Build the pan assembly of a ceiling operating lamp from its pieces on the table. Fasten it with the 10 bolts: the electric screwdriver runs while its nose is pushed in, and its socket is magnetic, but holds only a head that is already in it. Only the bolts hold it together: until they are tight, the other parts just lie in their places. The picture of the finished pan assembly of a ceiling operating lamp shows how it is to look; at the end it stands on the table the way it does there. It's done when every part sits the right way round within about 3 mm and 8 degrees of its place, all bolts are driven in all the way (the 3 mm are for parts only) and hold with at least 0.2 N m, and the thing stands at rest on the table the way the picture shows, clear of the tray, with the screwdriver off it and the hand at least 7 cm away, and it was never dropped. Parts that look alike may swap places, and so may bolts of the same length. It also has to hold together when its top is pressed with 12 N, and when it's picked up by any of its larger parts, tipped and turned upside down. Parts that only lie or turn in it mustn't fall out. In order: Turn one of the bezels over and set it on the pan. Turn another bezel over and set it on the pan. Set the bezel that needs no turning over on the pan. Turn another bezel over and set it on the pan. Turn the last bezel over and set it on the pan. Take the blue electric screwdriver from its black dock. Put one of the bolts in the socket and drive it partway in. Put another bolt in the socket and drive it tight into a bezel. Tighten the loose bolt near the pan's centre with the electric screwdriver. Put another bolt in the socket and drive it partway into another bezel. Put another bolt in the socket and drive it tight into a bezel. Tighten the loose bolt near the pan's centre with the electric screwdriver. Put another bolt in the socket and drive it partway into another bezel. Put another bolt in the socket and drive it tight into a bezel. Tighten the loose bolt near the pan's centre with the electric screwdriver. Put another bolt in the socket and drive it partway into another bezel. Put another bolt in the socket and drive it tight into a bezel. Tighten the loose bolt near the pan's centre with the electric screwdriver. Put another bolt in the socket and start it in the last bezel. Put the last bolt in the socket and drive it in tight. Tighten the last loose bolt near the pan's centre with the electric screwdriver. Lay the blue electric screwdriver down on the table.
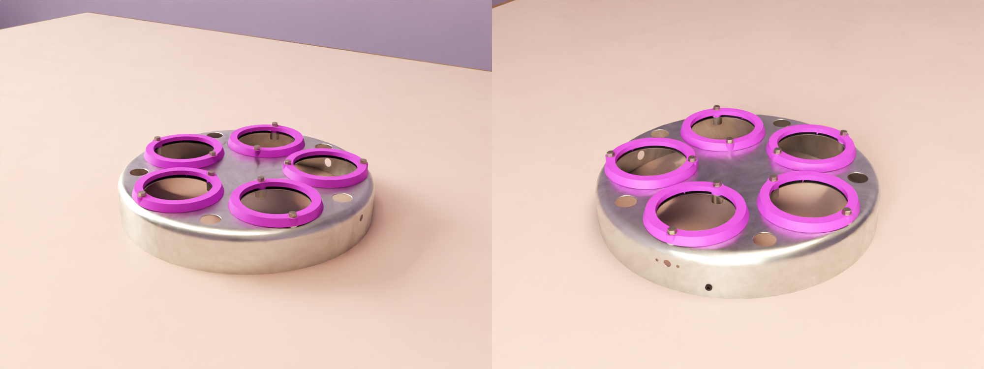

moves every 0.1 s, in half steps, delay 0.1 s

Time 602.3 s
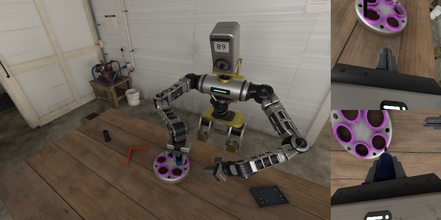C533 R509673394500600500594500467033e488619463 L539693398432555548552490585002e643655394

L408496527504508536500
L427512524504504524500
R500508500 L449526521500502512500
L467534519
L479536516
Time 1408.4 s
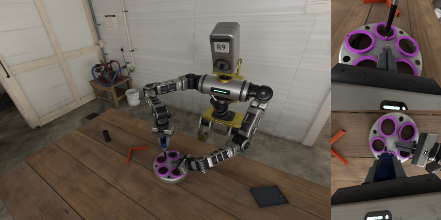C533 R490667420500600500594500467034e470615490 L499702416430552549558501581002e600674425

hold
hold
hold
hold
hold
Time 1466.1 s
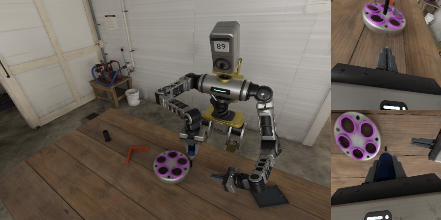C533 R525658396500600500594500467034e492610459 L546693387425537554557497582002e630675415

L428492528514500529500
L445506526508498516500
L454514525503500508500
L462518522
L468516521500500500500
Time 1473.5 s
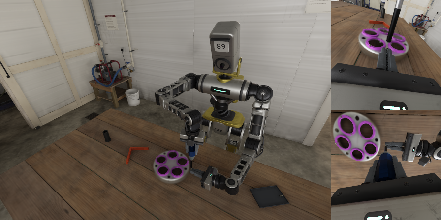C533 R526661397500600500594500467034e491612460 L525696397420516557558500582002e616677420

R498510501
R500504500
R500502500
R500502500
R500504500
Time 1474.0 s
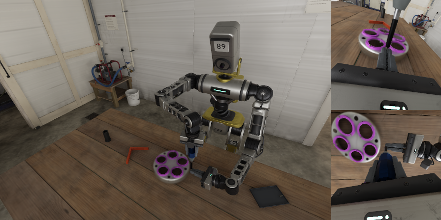C533 R526663397500600500594500467034e491613460 L525696397420516557558500582002e616677420

R500506500
R502506499 L500498500
R500508500 L500496500
R500510500
R500512500
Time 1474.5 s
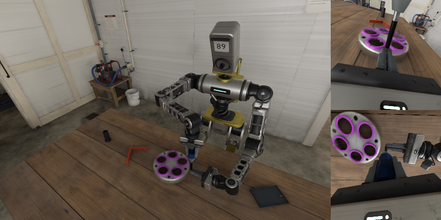C533 R526665397500600500594500467034e491614460 L525696397420517557558500582002e617677420

hold
hold
hold
R500504500
R500500500
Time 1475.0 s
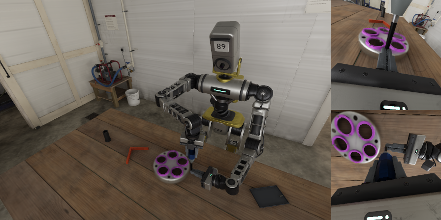C533 R526665397500600500595500467033e491614460 L525696397420517557558500581002e616677420

R500498500
R500498500
R500498500
hold
hold
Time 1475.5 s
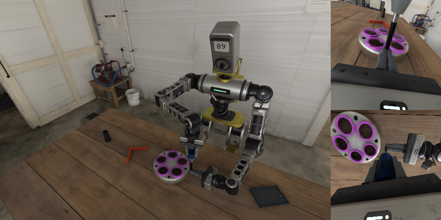C533 R525664397500600500594500467033e491614460 L525696397420517557558500582001e616677420

hold
hold
hold
hold
hold
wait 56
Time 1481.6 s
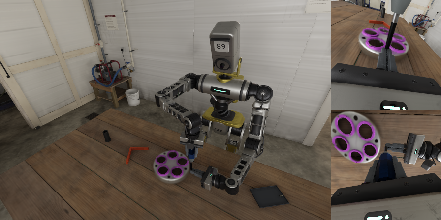C533 R525664397500600500594500467033e491614460 L525696397420517557558500582001e616677420

hold
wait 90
L500500500500500500514
L500500500500500500510
hold
hold
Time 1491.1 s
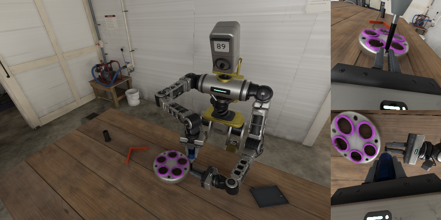C533 R525665397500600500594500467033e491614460 L525696397420517557558500582011e616677420

R495492503 L509496496
R484482508 L525486486
R461484514 L546484475495500489500
R433498522e462494537 L568488469489498472500
R416510529 L586498467482496454500e576492474
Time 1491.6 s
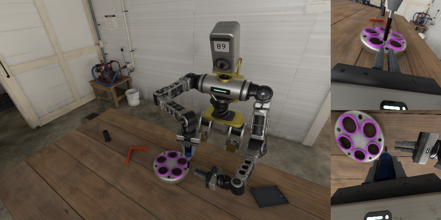C533 R517663399500600500594500467033e486613465 L534693393421527556557498582011e624675418

R409512533e455504551 L595508469476494442500
R411512532 L601516472473492434500e580488465
R416508529e466498546 L605510470471490433500
R432512528 L608514472472488435500
R450504518 L609506469472486442500
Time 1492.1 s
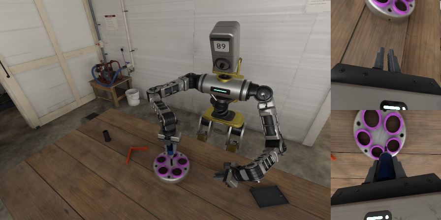C533 R495667408500600500594500467033e476614477 L561696385448578536545489588011e644669409

R472502511 L610508471475484447500
R489498505 L606506469477482450500
L603506468481480457500
R500498500 L601504472484480465500
L599502473486478471500
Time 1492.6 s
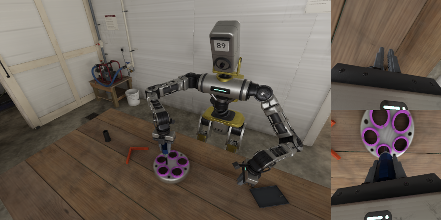C533 R491667409500600500594500467033e475615480 L590697376482598512525493597011e659662407

L596500475489476476500
L599500476492476481500
L600500477494476487500
L600498477496474491500
L597496477497474492500
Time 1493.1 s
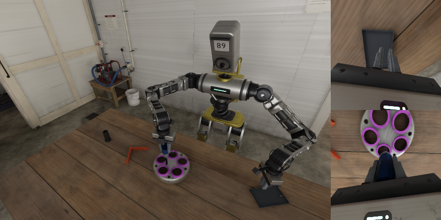C533 R491667409500600500594500467033e475615479 L616697370496600502501498600011e675654411

L591506478497476492500
L579526482497478495500
L556536487498484497500
L527538494
L508528497499498498500
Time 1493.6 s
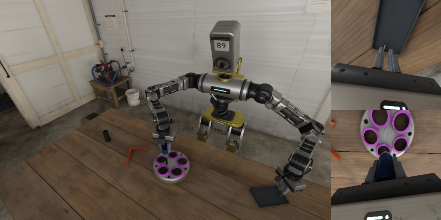C533 R491667409500600500594500467033e475615479 L633703366499600500485500599011e684649417

hold
L500502500
hold
hold
hold
hold
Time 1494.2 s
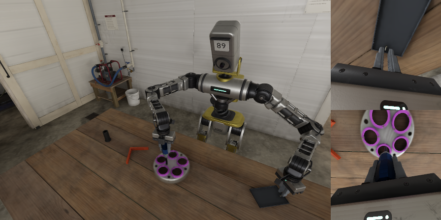C533 R491667409500600500594500467033e475615479 L633705365500600500485500599011e684650418

hold
hold
hold
hold
hold
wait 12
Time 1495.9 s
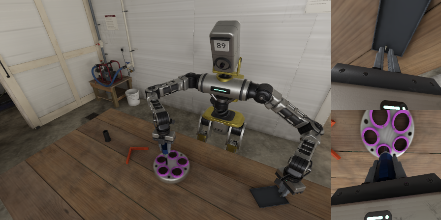C533 R491667409500600500594500467033e475615479 L633705365500600500485500599011e684650417

hold
hold
hold
hold
hold
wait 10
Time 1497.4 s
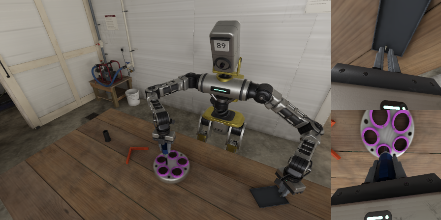C533 R491667409500600500594500467033e475615479 L633705365500600500485500599011e684650417

hold
hold
hold
hold
hold
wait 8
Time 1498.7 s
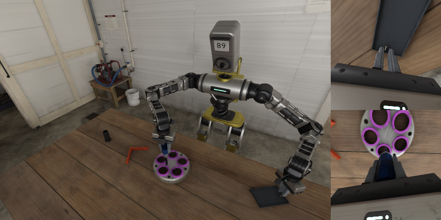C533 R491667409500600500594500467033e475615479 L633705365500600500485500599011e684650417

hold
hold
hold
hold
hold
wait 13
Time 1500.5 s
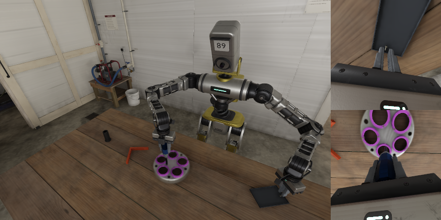C533 R491667409500600500594500467033e475615479 L633705365500600500485500599011e684650417

hold
hold
hold
hold
hold
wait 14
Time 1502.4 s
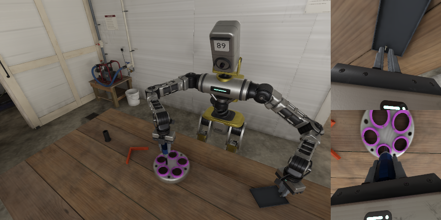C533 R491667409500600500594500467033e475615479 L633705365500600500485500599011e684650417

hold
hold
hold
hold
hold
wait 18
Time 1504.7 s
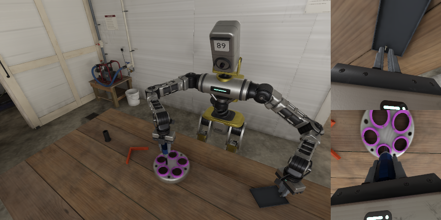C533 R491667409500600500594500467033e475615479 L633705365500600500485500599011e684650417

hold
hold
hold
hold
hold
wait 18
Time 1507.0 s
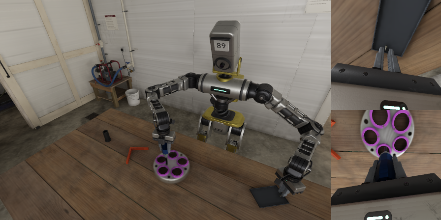C533 R491667409500600500594500467033e475615479 L633705365500600500485500599011e684650417

hold
hold
hold
hold
hold
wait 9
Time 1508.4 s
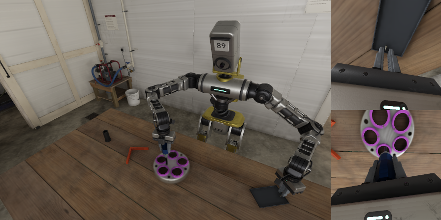C533 R491667409500600500594500467033e475615479 L633705365500600500485500599011e684650417

hold
hold
hold
hold
hold
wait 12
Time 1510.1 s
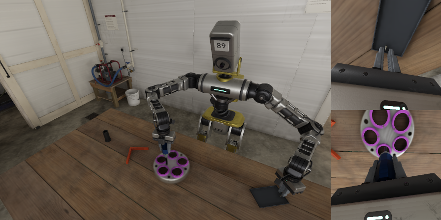C533 R491667409500600500594500467033e475615479 L633705365500600500485500599011e684650417

hold
hold
hold
hold
hold
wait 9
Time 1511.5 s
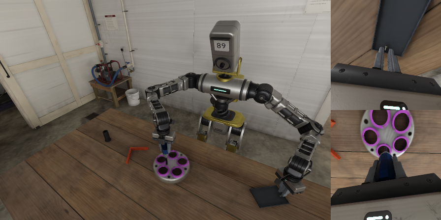C533 R491667409500600500594500467033e475615479 L633705365500600500485500599011e684650417

hold
hold
hold
hold
hold
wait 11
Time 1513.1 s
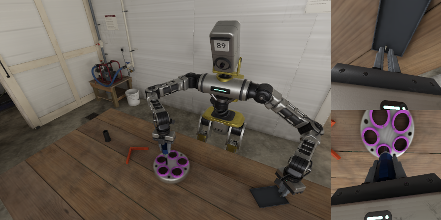C533 R491667409500600500594500467033e475615479 L633705365500600500485500599011e684650417

hold
hold
hold
hold
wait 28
R501498502 L500504500500504500500
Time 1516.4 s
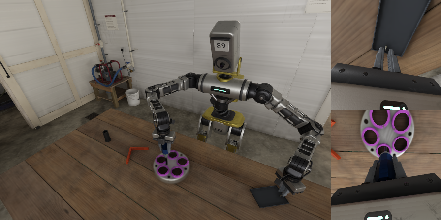C533 R491667409500600500594500467033e475615479 L633705365500600500485500599011e684650417

R501502504 L497512499500512500500
R502504506 L496518501500518500500
R501506504 L494518502500518500500
R499506503 L496516501500514500500
R498506501 L497512499
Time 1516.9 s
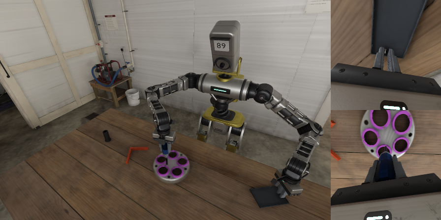C533 R491669410500600500594500467033e474616480 L632709366500600500498500600011e683651417

R498504501 L500510500
R500502500 L503508501
R502502499 L503506501
L500504500
R502500499 L499504498
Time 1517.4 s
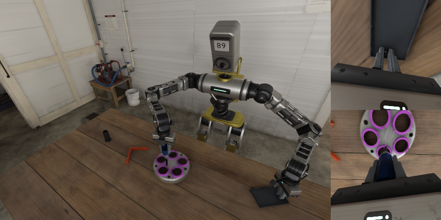C533 R491670410500600500594500467033e474616480 L633711366500600500498500600011e682652417

R503500501 L499504498
R502500503 L500502500500502500500
R498500504
R495500503
R494500502 L500500500
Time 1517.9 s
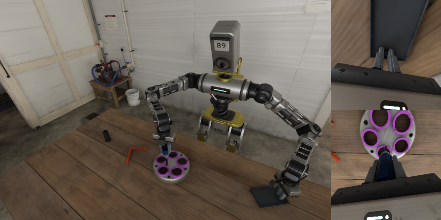C533 R491670411500600500594500467033e474616481 L632712365500600500499500600011e682652417

R496496498
R498496494
R503496493
R505498497
R507498503
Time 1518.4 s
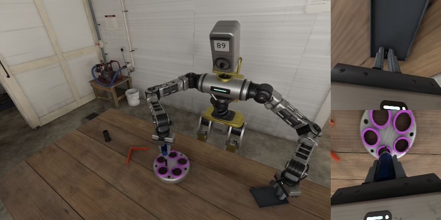C533 R491670410500600500594500467033e475616480 L632712365500600500499500600011e682652417

R506498506
hold
R498500501
R496500501
hold
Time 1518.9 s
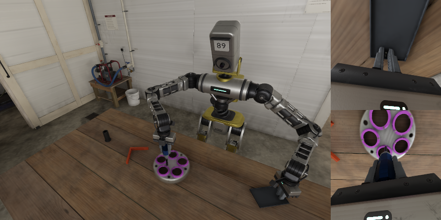C533 R491671410500600500594500467033e474617480 L632712365500600500499500600011e682652417

hold
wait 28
L500500500500500500497
hold
L500502500
L500502500500500500497
